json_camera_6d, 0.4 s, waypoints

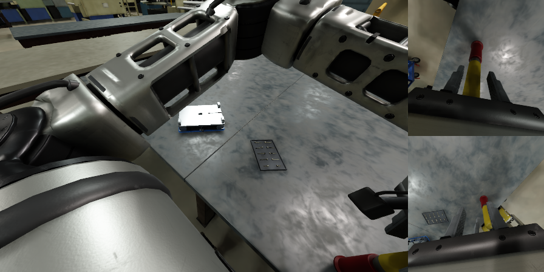R 430 83 145, 0 70 71, 7 71 -70, 44. L 305 175 215, 26 76 59, 45 -64 63, 48. Base. Head 44 45. Camera 454, 0 -70 -71
{"right": {"position": [0.430, 0.083, 0.145], "rotation": [0.997, -0.050, 0.052, 0.072, 0.712, -0.699], "gripper": 0.044}, "left": {"position": [0.305, 0.175, 0.215], "rotation": [-0.857, -0.099, 0.506, 0.445, -0.637, 0.629], "gripper": 0.048}, "base": [0.000, 0.000, 0.000], "head": [0.772, 0.790]}

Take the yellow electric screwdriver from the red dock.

{"right": {"position": [0.430, 0.083, 0.145], "rotation": [0.997, -0.050, 0.053, 0.073, 0.712, -0.698], "gripper": 0.044}, "left": {"position": [0.328, 0.189, 0.211], "rotation": [-0.856, -0.096, 0.507, 0.444, -0.638, 0.629], "gripper": 0.048}, "base": [0.000, 0.000, 0.000], "head": [0.771, 0.790]}
